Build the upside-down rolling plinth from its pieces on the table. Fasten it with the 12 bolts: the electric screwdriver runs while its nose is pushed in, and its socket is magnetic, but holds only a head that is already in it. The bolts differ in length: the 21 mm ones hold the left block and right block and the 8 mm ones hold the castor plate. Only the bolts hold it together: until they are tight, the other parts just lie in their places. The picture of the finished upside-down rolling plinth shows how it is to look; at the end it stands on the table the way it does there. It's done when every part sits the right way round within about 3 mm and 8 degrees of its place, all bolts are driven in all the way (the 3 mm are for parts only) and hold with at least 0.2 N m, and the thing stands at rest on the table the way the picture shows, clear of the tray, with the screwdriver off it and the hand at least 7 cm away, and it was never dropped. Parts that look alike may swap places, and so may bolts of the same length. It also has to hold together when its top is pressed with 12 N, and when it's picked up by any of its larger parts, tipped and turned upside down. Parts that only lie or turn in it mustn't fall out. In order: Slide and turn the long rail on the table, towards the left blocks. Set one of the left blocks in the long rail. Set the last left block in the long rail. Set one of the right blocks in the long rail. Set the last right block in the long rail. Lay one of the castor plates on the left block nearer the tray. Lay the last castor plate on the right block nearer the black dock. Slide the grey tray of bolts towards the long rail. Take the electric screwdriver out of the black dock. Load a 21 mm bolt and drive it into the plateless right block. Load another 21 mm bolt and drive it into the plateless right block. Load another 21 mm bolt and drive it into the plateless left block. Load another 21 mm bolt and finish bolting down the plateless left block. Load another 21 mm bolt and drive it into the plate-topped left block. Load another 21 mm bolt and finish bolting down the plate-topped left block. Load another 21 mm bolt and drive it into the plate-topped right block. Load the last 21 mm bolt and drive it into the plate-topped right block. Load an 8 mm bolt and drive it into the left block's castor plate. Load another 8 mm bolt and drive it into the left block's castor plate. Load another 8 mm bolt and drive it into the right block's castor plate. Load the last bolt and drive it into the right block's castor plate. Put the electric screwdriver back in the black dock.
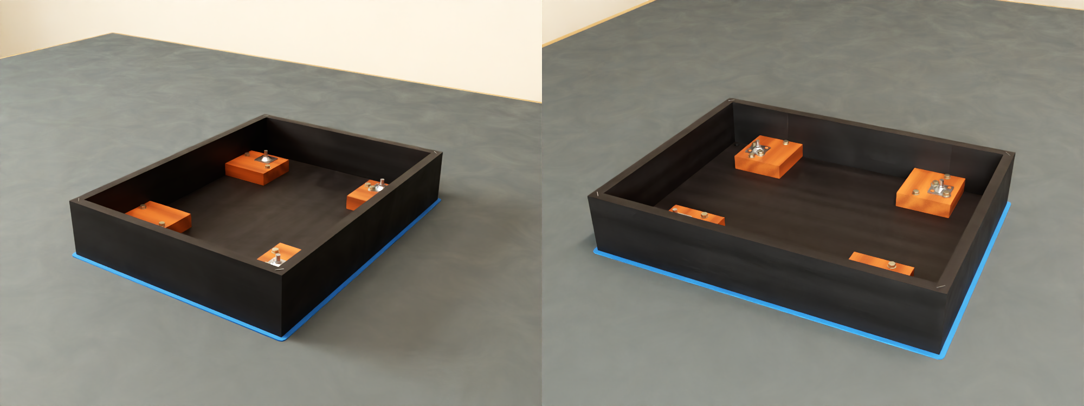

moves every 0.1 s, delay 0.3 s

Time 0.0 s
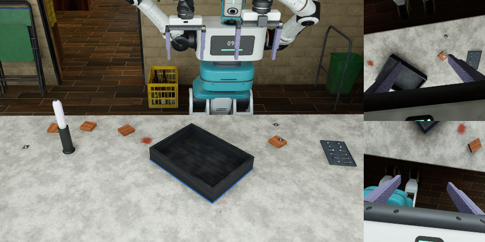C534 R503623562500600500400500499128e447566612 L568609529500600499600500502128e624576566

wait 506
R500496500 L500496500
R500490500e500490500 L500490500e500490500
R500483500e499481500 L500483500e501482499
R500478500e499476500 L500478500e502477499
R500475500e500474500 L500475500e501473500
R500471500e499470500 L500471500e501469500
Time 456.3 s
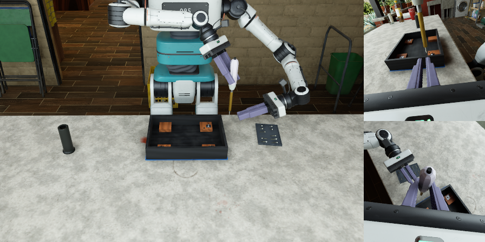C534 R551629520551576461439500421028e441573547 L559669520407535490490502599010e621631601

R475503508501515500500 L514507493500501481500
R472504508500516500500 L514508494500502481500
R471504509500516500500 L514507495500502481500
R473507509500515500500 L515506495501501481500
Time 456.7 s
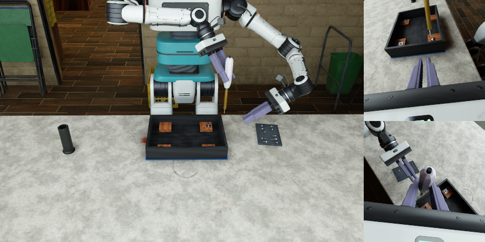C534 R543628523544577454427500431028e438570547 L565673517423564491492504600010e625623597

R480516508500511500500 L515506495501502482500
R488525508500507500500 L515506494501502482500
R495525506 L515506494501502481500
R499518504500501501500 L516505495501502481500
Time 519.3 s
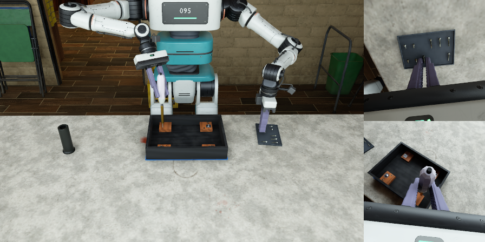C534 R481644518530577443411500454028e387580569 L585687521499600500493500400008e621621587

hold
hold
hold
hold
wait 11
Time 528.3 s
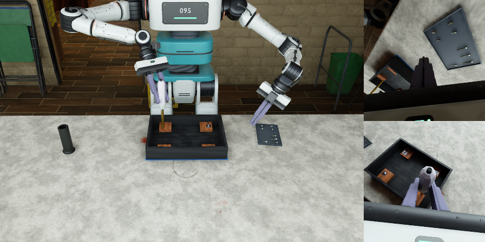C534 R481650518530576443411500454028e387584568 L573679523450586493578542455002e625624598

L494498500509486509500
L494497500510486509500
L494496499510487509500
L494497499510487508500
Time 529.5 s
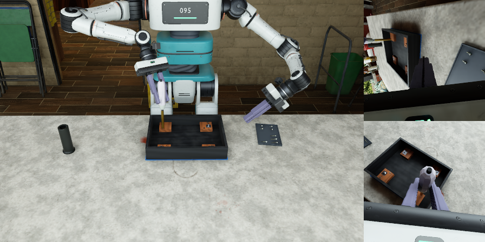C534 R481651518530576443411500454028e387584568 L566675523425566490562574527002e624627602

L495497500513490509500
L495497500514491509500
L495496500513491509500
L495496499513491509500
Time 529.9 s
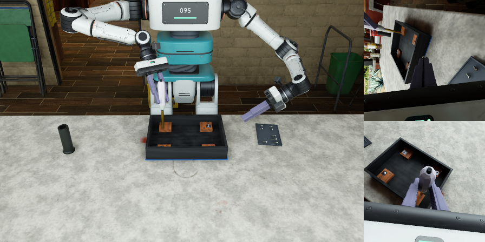C534 R481651518530576443411500454028e387584568 L563673523418556490545575549002e623629603

L495496500514492509500
R499507500 L495497500515493509500
L495497500515493509500
L495496500515494509500
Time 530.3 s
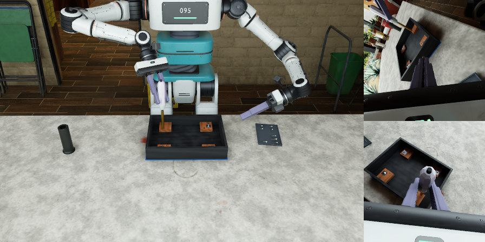C534 R481651518530576443411500454028e387584568 L561671523412546489527567569002e622631604

L495496500514494509500
L495496500514494509500
L495497500515495509500
L495496500516496510500
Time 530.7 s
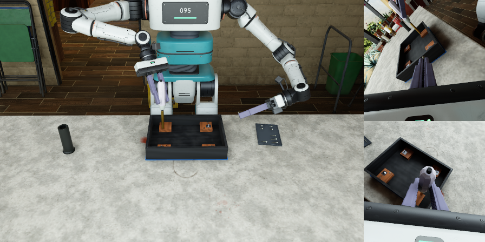C534 R481651518530576443411500454028e387584568 L559669523407536489510552585002e621633604

L495496500516496510500
L496496500515496509500
L496497500515496509500
L495497500515497509500e498502498
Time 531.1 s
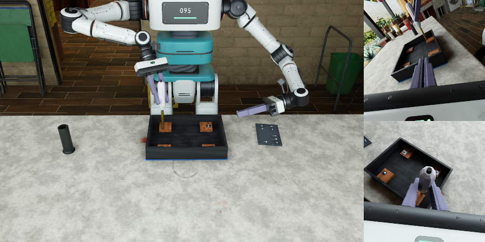C534 R481651518530576443411500454028e387584568 L557667523404525489497530595002e619635603

L494497500513498508500
L491498499509499505500
L488499498506499503500
L487499497
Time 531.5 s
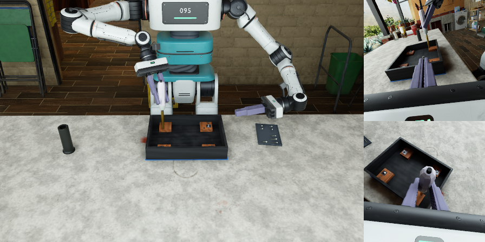C534 R481652518530576443411500454028e387585568 L555666523401513488489505599002e617637603

L489500498
L493501499
L496501499
hold
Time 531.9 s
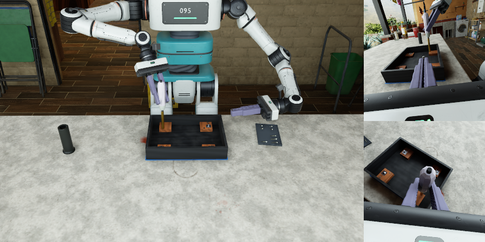C534 R481652518530576443411500453028e387585568 L550665522401510488488499599002e616638602

hold
hold
hold
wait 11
R499504500
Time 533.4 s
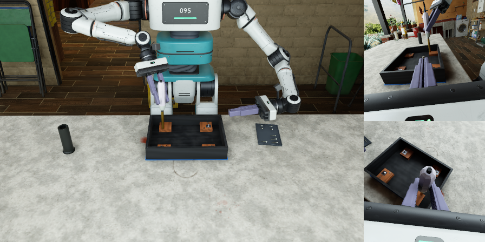C534 R481652518530576443411500454028e387585568 L548665522401511488488499599002e615639602

R499498500
R500489500
R502477499
R508464499500498500500e504477498
R523468501500495500500 Le500500499
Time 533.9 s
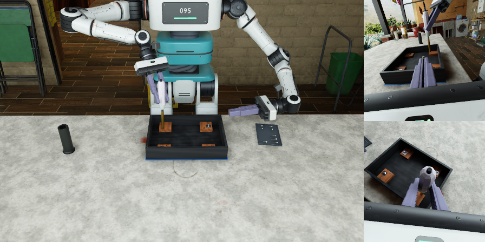C534 R481651518530577443411501454028e387584568 L548665522401511488488499599002e615639602

R539477501500493500500e528483479
R547484501500492501500 L500501500
R549485501500492500500
R548489502500491499500
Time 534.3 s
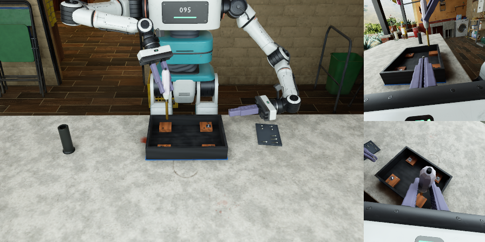C534 R488638518532577445414501450028e390577566 L548666522401511488488499599002e615638602

R548489501499491499500
R549488501499491500500
R550487502500491499500e538491488
R549487502500491499500
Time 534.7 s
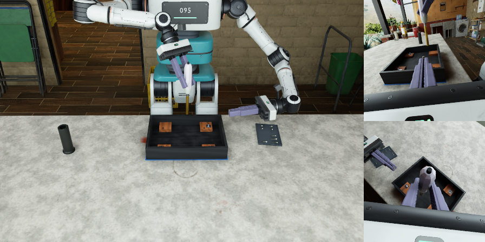C534 R510632519539578450421500439028e406572556 L548665522401511488488499599002e615638602

R547487502499491499500
R545487502499492499500
R541489501499493499500
R533492500499494499500
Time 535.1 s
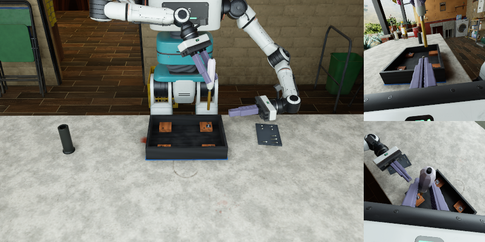C534 R532627520545578456430500428028e424568550 L548665522401511488488499599002e615639602

R523496500499495499500
R512501500
R504505501
R501506500
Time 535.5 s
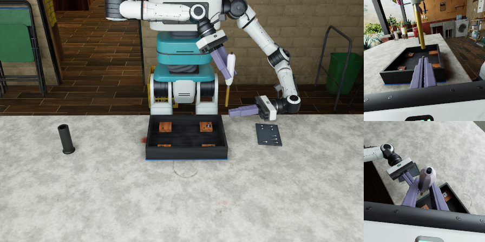C534 R550623520551577461439500421028e440568548 L548665522401511488488499599002e615639602

R500504500
hold
R499500501
hold
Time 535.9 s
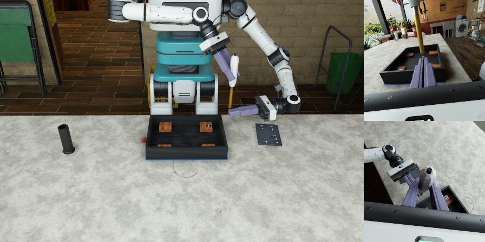C534 R551625520551576460439500421028e441569547 L548665522401511488488499599002e615639602

R500500500
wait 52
R500501500
R500502500
R500503500
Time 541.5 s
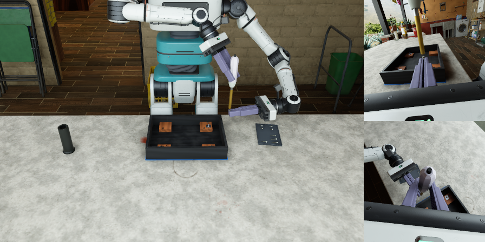C534 R551626520551576461439500421028e441569547 L548665522401511488488499599002e615639602

R500502501
R500502501
R500502500
R500502500
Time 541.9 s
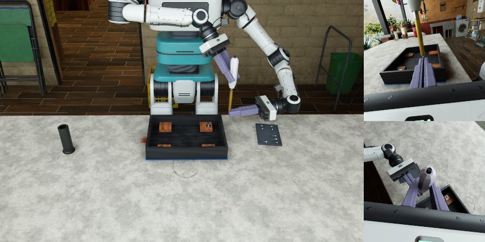C534 R551627520551576461439500421028e441570547 L548665522401511488488499599002e615639602

R500501500 L500499500
R500501500500504500500 L500499500500496500500
R500501499500508500500 L500499500500492500500
R500500500500511500500 L500498500500488501500
